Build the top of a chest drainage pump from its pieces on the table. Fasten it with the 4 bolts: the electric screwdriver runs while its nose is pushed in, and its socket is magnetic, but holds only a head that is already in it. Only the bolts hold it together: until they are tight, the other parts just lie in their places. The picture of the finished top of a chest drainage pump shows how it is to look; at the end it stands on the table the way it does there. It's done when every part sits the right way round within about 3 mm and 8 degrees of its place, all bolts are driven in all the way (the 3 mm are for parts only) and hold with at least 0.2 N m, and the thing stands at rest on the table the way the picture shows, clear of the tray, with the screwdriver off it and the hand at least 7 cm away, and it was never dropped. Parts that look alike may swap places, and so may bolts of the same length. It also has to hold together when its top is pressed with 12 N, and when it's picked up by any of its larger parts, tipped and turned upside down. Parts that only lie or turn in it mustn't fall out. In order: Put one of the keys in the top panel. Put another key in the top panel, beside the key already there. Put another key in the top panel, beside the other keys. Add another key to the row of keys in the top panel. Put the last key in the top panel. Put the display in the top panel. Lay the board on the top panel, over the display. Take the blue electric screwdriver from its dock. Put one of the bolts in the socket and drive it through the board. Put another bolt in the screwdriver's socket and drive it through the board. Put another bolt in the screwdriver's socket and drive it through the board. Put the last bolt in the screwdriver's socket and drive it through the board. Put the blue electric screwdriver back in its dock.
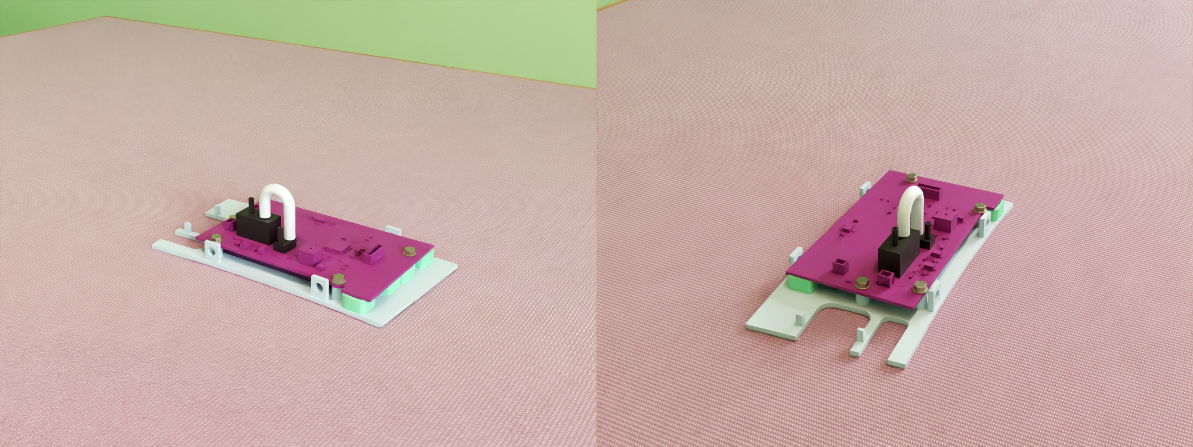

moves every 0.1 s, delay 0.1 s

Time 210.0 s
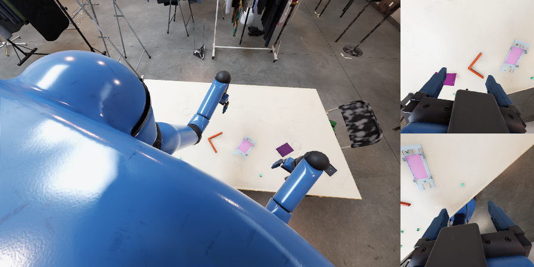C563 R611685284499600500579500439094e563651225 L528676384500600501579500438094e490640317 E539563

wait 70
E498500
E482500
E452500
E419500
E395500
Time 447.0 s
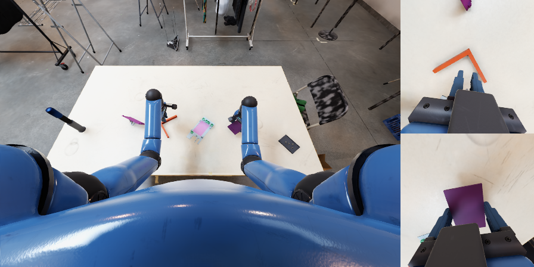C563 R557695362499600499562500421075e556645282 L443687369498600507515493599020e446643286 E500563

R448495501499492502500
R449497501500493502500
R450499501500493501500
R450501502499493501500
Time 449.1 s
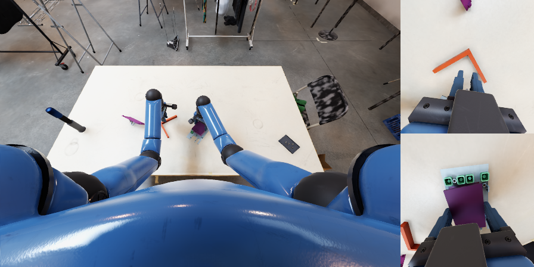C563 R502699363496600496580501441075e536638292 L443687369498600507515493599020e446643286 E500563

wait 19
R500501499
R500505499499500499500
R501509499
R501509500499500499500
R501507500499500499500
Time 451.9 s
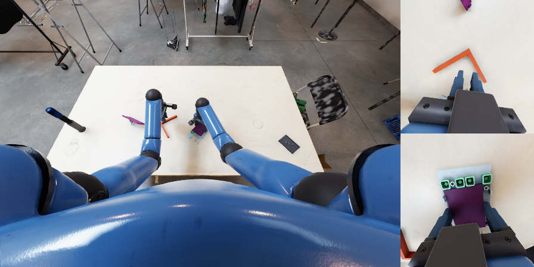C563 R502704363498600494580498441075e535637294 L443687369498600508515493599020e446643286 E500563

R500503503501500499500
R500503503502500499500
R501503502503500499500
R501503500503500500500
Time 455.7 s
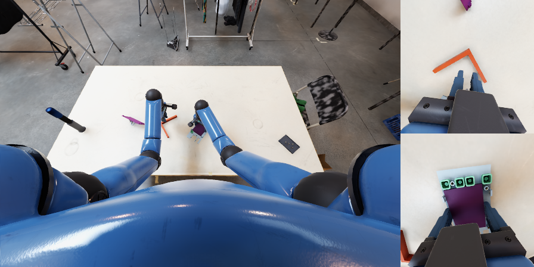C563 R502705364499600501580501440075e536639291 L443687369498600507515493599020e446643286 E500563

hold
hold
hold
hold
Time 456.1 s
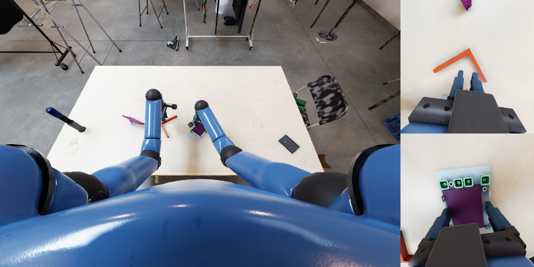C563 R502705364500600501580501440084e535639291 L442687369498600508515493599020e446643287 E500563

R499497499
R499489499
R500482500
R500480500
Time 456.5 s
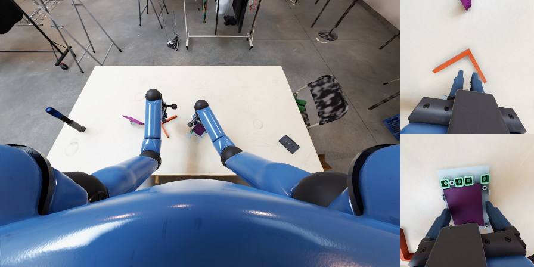C563 R502701363500600501580500440084e536639290 L443688369498600507515493599020e446643286 E500563

R501485500
hold
R500499500
hold
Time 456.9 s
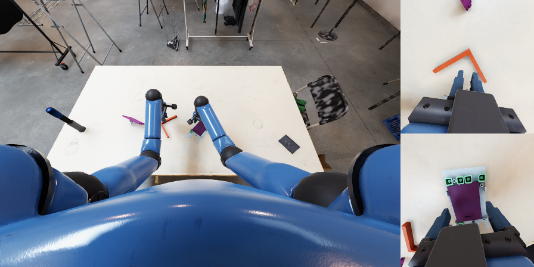C563 R502697364500600501580500440084e536639290 L442687369498600507515493599020e446643286 E500563

hold
hold
hold
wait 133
L496498499500501499500
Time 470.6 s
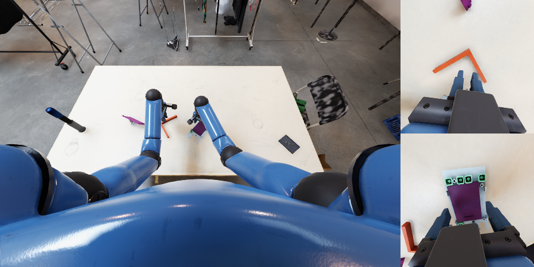C563 R502697364501600501580500440084e536639290 L443687369498600507515493599020e446643286 E500563

L491496498501502498496
L482493496502503496500
L471490494504505494500
L463489492506507493500
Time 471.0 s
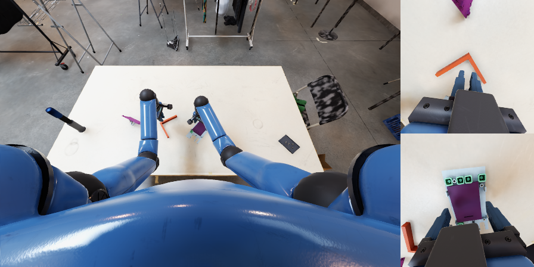C563 R502697364500600501580500440084e535639290 L434685367504599511520488597016e442644284 E500563

L459488491507508492500
L456489491508508493500
L455491492510508494500
L455494493512507495500
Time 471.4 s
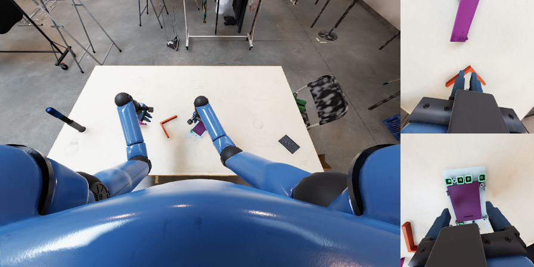C563 R502697364500600501580500440084e536639290 L415680363517596522530473592016e434645280 E500563

L454495493513507496500
L455497493513506498500
L458499493513505499500
L468500495510504500500
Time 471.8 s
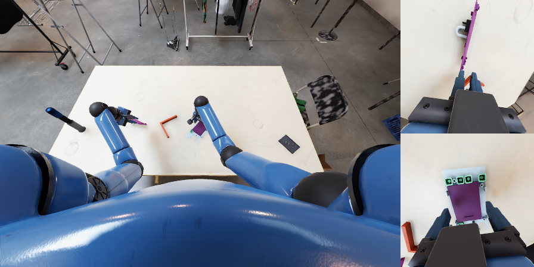C563 R502697364500600501580500440084e536639290 L396679360524589539537454581016e426645275 E500563

L479500497507502500500
L489501499504501500500
hold
hold
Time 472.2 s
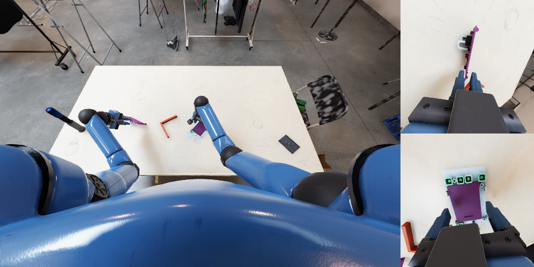C563 R502697364501600501580500440084e536639290 L390679359526586545538449577016e424645274 E500563

hold
L500500499
hold
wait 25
L502505503
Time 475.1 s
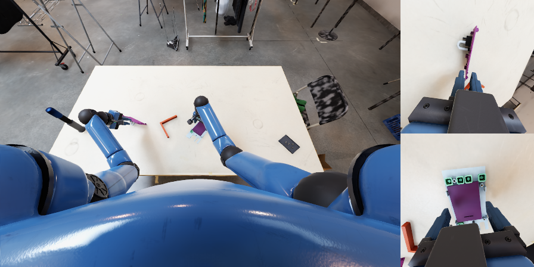C563 R502697364501600501580500440084e536639290 L390679359525586544538449577016e424645274 E500563

L503511506
L505515508
L506516509
L506516508
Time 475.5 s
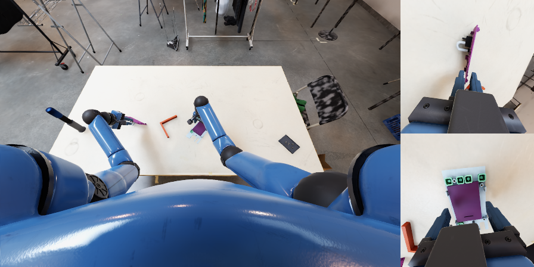C563 R502697364501600501580500440084e536639290 L392685363525586544539449577016e425645275 E500563

L505514508
L503511506
L502508504
L501504503
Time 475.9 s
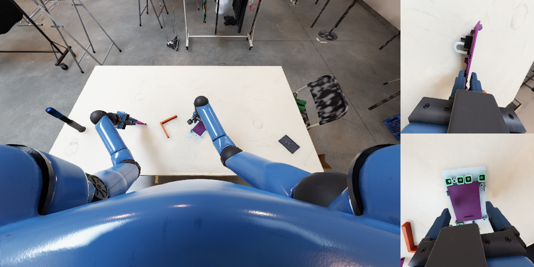C563 R502697364501600501580500440084e536639290 L393690365525586544538449577016e425644276 E500563

L501501501
hold
L500500499500500500484
hold
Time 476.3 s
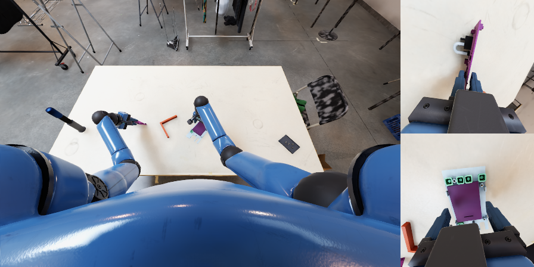C563 R502697364501600501580500440084e536639290 L393691366525586544539449577016e425644276 E500563

hold
L500499500
hold
hold
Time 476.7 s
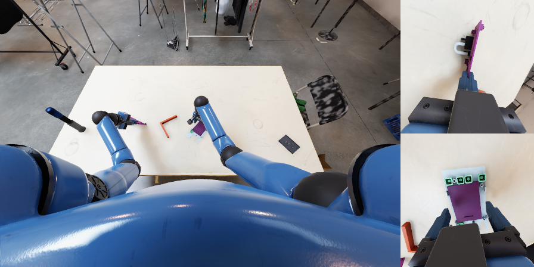C563 R502697364501600501580500440084e536639290 L393691366525586544538449577002e425644276 E500563

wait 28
L500499500
L500496500
L501491500
L504484500500499498500
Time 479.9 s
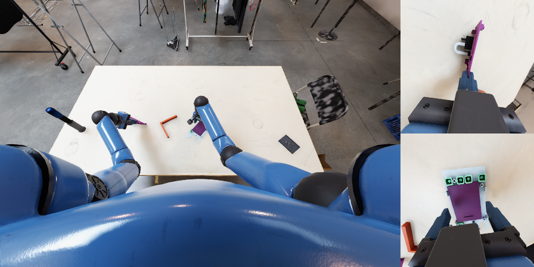C563 R502697364501600501580500440084e536639290 L393690366525586544538449577002e425644276 E500563

L509477500499497494500
R497497500503497501500 L520474501498494487500
R494493500507494501510 L530473503497492481500
R489489499512491500500 L537474504495490476500
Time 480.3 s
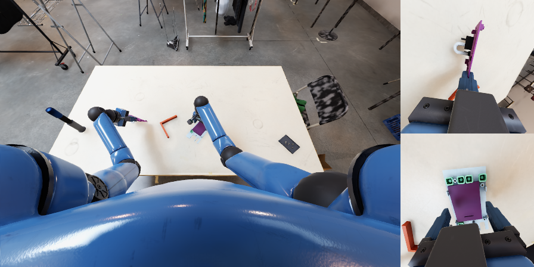C563 R501696364500600504582503443084e536640288 L400680366534583545525446580002e425644277 E500563

R484484500516487500500 L541476504493489473500
R481481500520483500500 L541479504491489472500
R480480500522481500500 L541480503490490472500
R479479500523481499500 L540483504489491473500
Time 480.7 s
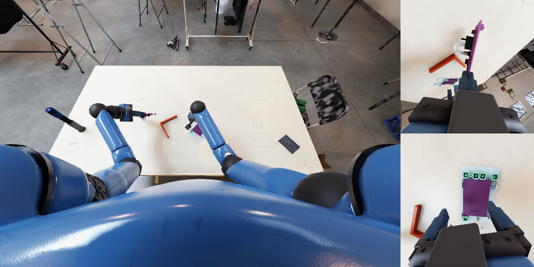C563 R493688364494594534594517469094e538646276 L420669369560567544486455588002e427644278 E500563

R478478500523482499500 L540486505487491473500
R477477499523482499500 L540489505485492474500
R476476498524482498500 L539491505484493474500
R477476498524482497500 L538493504484494474500
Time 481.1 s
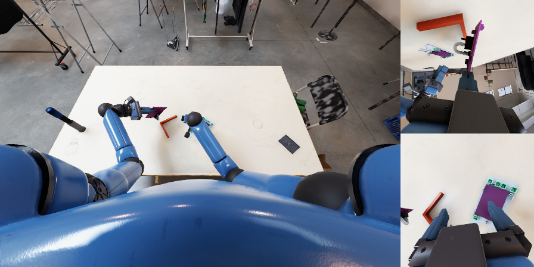C563 R483678363483577562598519504094e541649265 L438664371579547540462487592002e429644279 E500563

R478477499523483497500 L538495503483496475500
R480482502519486498500 L537497503481497476500
R483489505515490499500 L536499503481497477500
R488498509509494499500 L533501504482498478500
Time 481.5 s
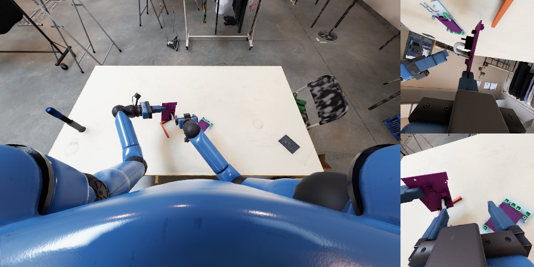C563 R475670364471559576595512528094e544651260 L452662373590528535459523588002e433645280 E500563

R492505510504497500500 L528502504483499481500
R495505509 L520503504487500486500
R497503507 L512502502493500491500
L505500501497500496500
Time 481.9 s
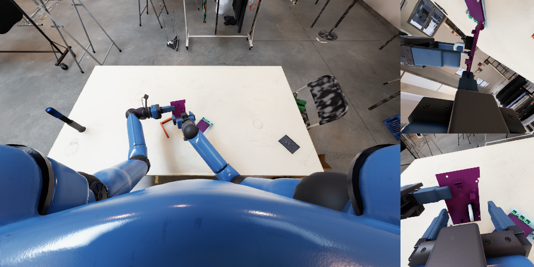C563 R471672367468554578594510532094e542650262 L464664374594511531468552579002e435644282 E500563

hold
hold
L500500499
hold
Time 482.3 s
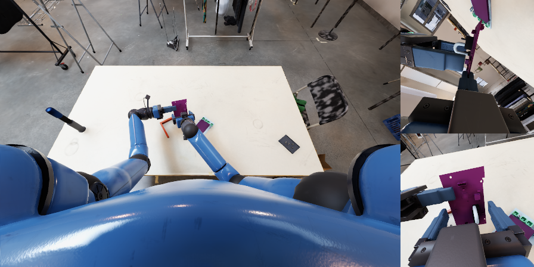C563 R471672368468554578594510532094e542650262 L464664375594510531468553578002e435644282 E500563

hold
hold
hold
hold
R500500500
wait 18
R500501501
R499502503
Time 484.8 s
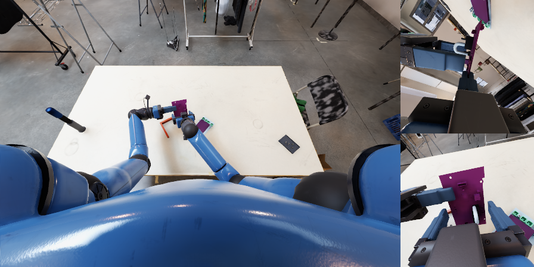C563 R471672368468554578594510532094e542650262 L464664375594510531468553578002e435644282 E500563

R498503506501500500500
R497503508
R498503507
R498502504
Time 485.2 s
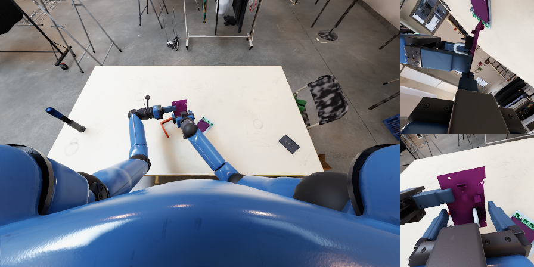C563 R470674371468553578594509532094e541649264 L464664375594510531468553578002e435644282 E500563

R499502502
hold
hold
R500499500500500500460
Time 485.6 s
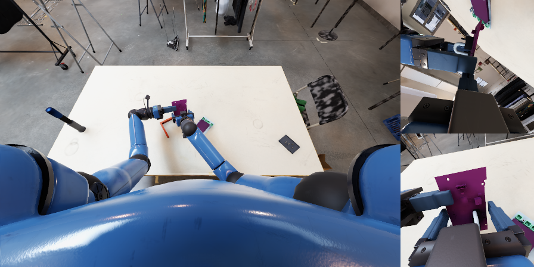C563 R470674372468553578594509532094e540649265 L464664375594510531468553578002e435644282 E500563

R500500500500500500460
R500500500500500500460
hold
R500499499500500500460
R500499499500500500490
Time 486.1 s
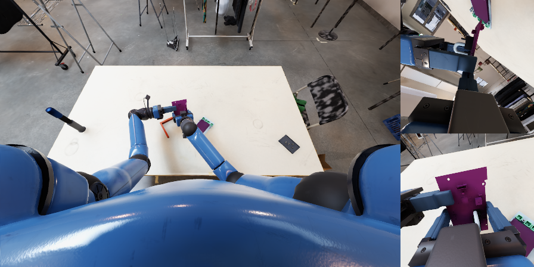C563 R470674372468554578594510532084e540649265 L464664375594510531468553578002e435644282 E500563

R500500500500500500490
R500500500500500500490
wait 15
L500499500500500500514
L500499500500500500512
hold
hold
hold
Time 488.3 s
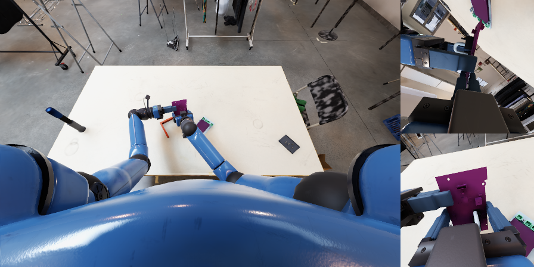C563 R470674372468554578594510532084e540649265 L464664375594510531468553578014e435644282 E500563

L498500499
L494500497
L489499496
L484498494
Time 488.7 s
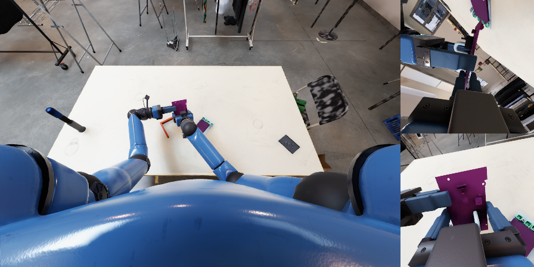C563 R470674372468554578594510532084e540649265 L462664374594510531468553578014e434644282 E500563

R503501499498502500500 L482498494
R507503498494504501500 L482498494
R512508498488508502500 L486498495
R518513498483513502500 L491499497
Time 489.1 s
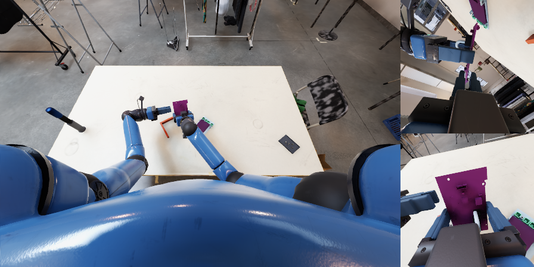C563 R472676371471559576595513527084e540649266 L455663371594510531468553578014e431644281 E500563

R522516496479516503500 L496499499
R523518494477517503500
R523518493476518503500 L500500499
R525518491476519502500
